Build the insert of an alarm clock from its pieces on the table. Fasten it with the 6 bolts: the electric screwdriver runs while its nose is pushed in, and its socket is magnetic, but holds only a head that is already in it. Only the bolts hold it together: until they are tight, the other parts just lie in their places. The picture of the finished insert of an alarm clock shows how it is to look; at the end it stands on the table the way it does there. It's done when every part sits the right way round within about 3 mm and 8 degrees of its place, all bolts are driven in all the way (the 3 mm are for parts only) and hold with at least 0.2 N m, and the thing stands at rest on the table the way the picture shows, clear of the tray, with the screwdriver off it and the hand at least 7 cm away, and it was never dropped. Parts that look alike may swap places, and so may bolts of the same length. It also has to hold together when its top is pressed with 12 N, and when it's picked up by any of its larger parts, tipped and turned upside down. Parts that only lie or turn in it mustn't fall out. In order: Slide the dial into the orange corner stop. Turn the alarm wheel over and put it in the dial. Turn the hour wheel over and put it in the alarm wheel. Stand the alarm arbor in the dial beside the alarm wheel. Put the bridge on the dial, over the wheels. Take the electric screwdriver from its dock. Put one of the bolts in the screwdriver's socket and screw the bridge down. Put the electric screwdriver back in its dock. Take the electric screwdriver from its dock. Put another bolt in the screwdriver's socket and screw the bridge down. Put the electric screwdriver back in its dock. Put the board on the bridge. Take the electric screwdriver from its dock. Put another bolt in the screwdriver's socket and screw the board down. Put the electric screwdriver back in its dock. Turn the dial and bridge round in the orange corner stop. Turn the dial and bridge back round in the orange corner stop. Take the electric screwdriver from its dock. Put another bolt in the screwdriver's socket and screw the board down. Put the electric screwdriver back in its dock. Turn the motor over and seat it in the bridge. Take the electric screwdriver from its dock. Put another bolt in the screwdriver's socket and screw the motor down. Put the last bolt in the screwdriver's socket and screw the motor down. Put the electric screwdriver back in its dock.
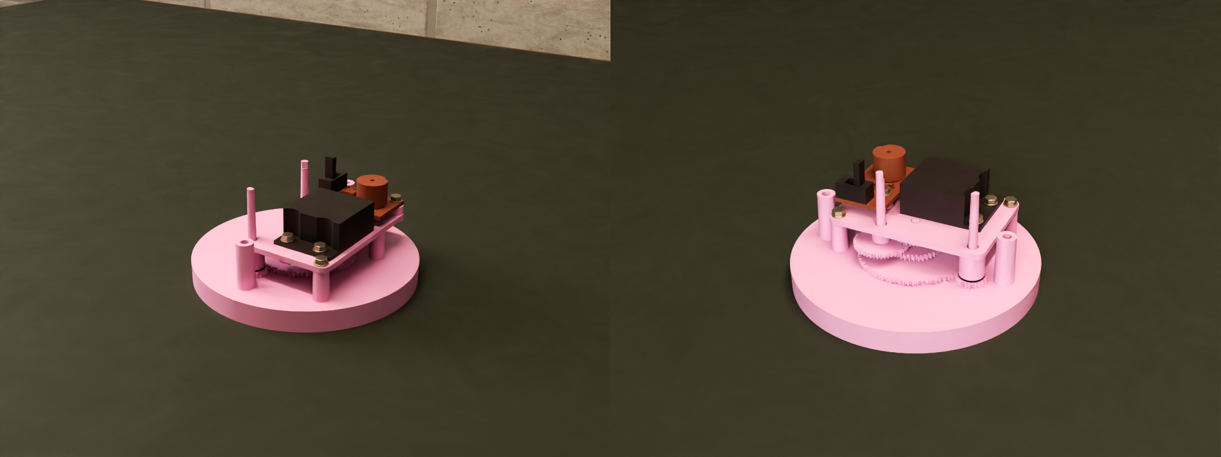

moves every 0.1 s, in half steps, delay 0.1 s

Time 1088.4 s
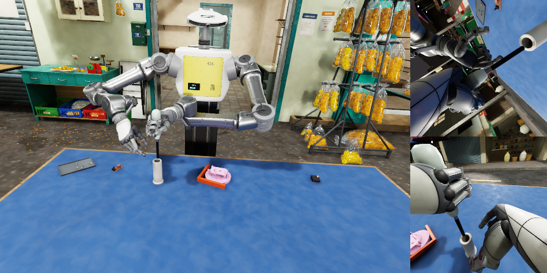C526 R437616461561578512504512401043t512510631i517592632m507547580r489543571e354583553 L453589442499514401599490498000t519449633i517435634m507459579r490464572e567584489

R423536544498532503500
R422542548496532502500 L503498502503500500500
R421544550498530503500
R423544551498530503500 L502498501
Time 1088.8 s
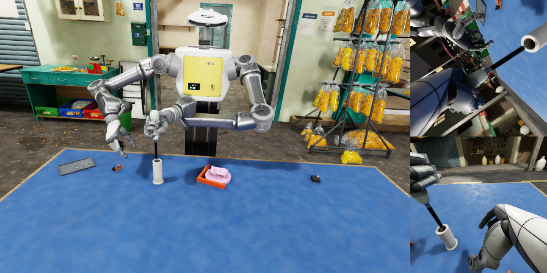C526 R419623468561579495479509403043t512510631i517592632m507547580r489543571e351585574 L453589442499515401599490498000t519449633i517435634m507459579r490464572e566584489

R427544549498530503500
R432542548498530503500
R441536542498526503500
R457526531498520503500
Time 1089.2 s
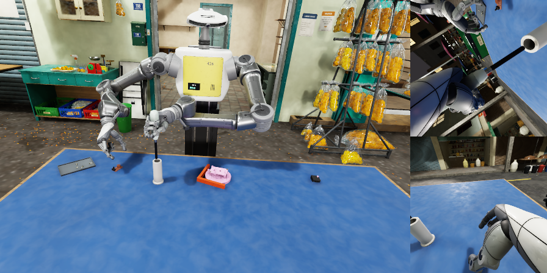C526 R402632478557580480458507409043t512510631i517592632m507547580r489543571e354590594 L452590442499515401599490498000t519449633i517435634m507459579r490464572e566584489

R472516519499512502500
R487508508
R498502503500502500500
hold
